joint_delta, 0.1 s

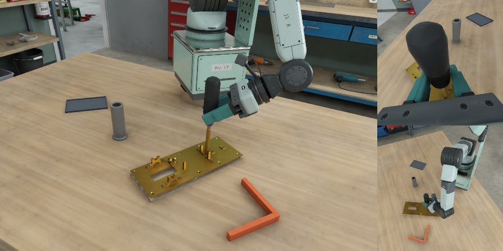R joints -86 57 9 99 -60 76 -21, 147 392 156, 79 -32 -53, -37 -93 2, 41. Camera 400 960 506, -28 -80 -53, -95 31 4

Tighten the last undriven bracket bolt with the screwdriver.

R500499500500500502499460
